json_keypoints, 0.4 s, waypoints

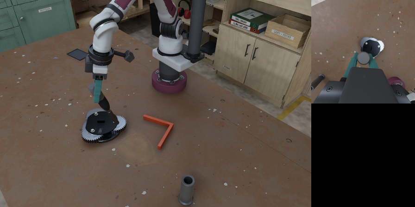R 450 131 242, 13 -20 -97, -51 -85 11, 30. Camera 737 746 758, -50 -57 -65, -75 66 0
{"arm": {"points": [434.5, 155.3, 358.1, 463.4, 152.4, 239.0, 437.5, 109.5, 244.4]}}

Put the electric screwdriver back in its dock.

{"arm": {"points": [440.5, 232.0, 369.7, 458.0, 240.2, 250.9, 457.2, 220.2, 251.0]}}
